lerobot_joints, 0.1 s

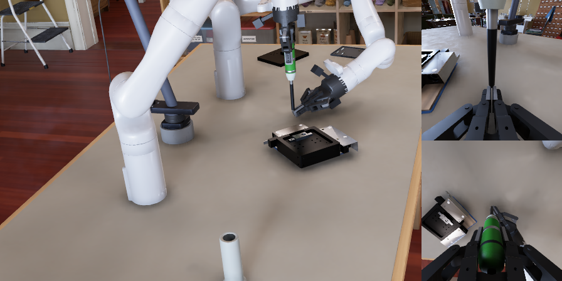R joints 39 44 -46 72 32 77 102, 321 150 215, 2 -1 -100, -10 99 -1, 31. L joints -31 83 -50 91 6 73 127, 340 165 33, -71 -60 -37, -65 76 0, 2. Camera 810 -1582 851, -36 82 -44, 93 35 -12
{"right_j1.pos": 39.4, "right_j2.pos": 43.8, "right_j3.pos": -45.9, "right_j4.pos": 71.7, "right_j5.pos": 32.1, "right_j6.pos": 76.8, "right_j7.pos": 101.8, "right_grip.pos": 36, "left_j1.pos": -30.8, "left_j2.pos": 83.0, "left_j3.pos": -50.2, "left_j4.pos": 90.6, "left_j5.pos": 6.1, "left_j6.pos": 73.1, "left_j7.pos": 126.7, "left_grip.pos": 2}

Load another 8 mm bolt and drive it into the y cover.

{"right_j1.pos": 39.5, "right_j2.pos": 43.5, "right_j3.pos": -45.9, "right_j4.pos": 71.8, "right_j5.pos": 32.2, "right_j6.pos": 76.8, "right_j7.pos": 101.7, "right_grip.pos": 0, "left_j1.pos": -30.8, "left_j2.pos": 82.6, "left_j3.pos": -50.2, "left_j4.pos": 91.0, "left_j5.pos": 6.2, "left_j6.pos": 72.7, "left_j7.pos": 126.6, "left_grip.pos": 20}
